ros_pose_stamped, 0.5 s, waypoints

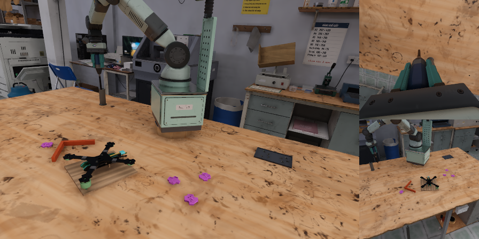R 365 -366 1032, -4 7 -100, 93 -36 -6, 34. Camera 286 953 1220, -29 -88 -37, -96 29 7
pose: {position: {x: 0.3650, y: -0.3658, z: 1.0323}, orientation: {x: -0.825, y: -0.564, z: -0.005, w: 0.041}}
gripper: {position: 0.0340}

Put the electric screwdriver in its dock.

pose: {position: {x: 0.3610, y: -0.4730, z: 1.0278}, orientation: {x: -0.846, y: -0.534, z: -0.001, w: 0.001}}
gripper: {position: 0.0004}
